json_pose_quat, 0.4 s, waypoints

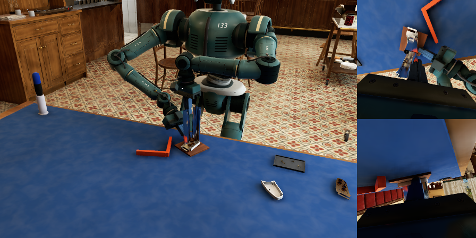R 378 17 21, 37 74 -56, -90 44 -1, 0. L 396 28 157, -4 8 -100, -38 -92 -6, 0. Base. Camera 1423 457 670, -81 -37 -44, -42 91 1
{"right": {"position": [0.378, 0.017, 0.021], "rotation": [0.398, -0.471, 0.749, 0.244], "gripper": 0.000}, "left": {"position": [0.396, 0.028, 0.157], "rotation": [0.038, -0.980, 0.193, 0.025], "gripper": 0.000}, "base": [0.000, 0.000, 0.000]}

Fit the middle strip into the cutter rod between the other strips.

{"right": {"position": [0.378, 0.016, 0.016], "rotation": [0.393, -0.471, 0.752, 0.242], "gripper": 0.003}, "left": {"position": [0.396, 0.039, 0.156], "rotation": [0.004, -0.981, 0.193, 0.009]}}
